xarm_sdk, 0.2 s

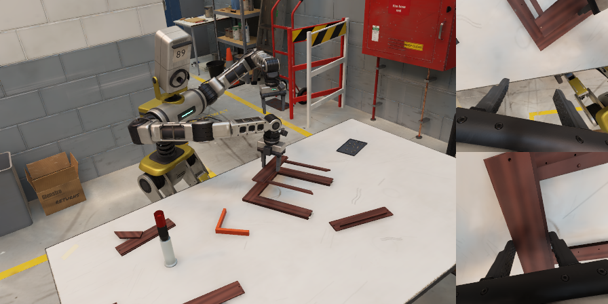R 489 74 108, -6 -4 -100, 100 7 -6, 57. L 399 271 282, 0 0 -100, -71 -71 0, 76. Base. Camera 1241 -1120 982, -56 68 -49, 80 58 -11
right.set_servo_cartesian([488.8, 74.3, 108.3, -176.3, 2.1, 93.9])
right.set_gripper_position(443)
left.set_servo_cartesian([399.1, 271.2, 281.9, 179.9, -0.1, -45.1])
left.set_gripper_position(587)
base.move(0.0, 0.0, 0.0)

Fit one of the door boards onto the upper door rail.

right.set_servo_cartesian([489.0, 75.3, 101.3, -176.3, 2.1, 93.9])
right.set_gripper_position(365)
left.set_servo_cartesian([399.0, 271.1, 282.0, 179.9, -0.1, -45.1])
